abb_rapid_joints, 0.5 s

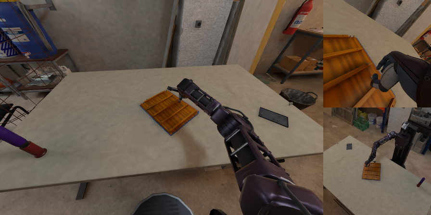R joints 63 28 -58 71 30 -76 66, 661 -182 62, 5 9 -99, 88 -48 0, 6, tips 14 26 90, 15 52 92, 5 36 62, -8 34 55, -18 33 50. Torso joints 581. Base. Head -5 45. Camera 132 -9 544, 70 -6 -71, -9 -100 0
MoveAbsJ [62.9,27.9,-58.3,70.7,30.2,-76.5,66.3], vmax, fine, tool0;
g_MoveTo 5.5;
Set_thumb [14.4,26.2,90.4];
Set_index [15.0,52.4,91.5];
Set_middle [5.4,36.2,62.2];
Set_ring [-8.2,33.7,55.3];
Set_little [-18.0,32.5,49.7];
Set_torso [580.8];
Set_base [0.0,0.0,0.0];
Set_head [-5.2,45.5];

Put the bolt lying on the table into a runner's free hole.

MoveAbsJ [67.1,30.3,-70.6,70.2,32.7,-81.2,83.8], vmax, fine, tool0;
g_MoveTo 4.9;
Set_thumb [14.3,26.2,90.4];
Set_index [15.6,52.4,91.6];
Set_middle [5.4,36.5,61.7];
Set_ring [-8.2,33.7,54.9];
Set_little [-17.9,32.5,49.8];
Set_base [0.0,0.2,0.0];
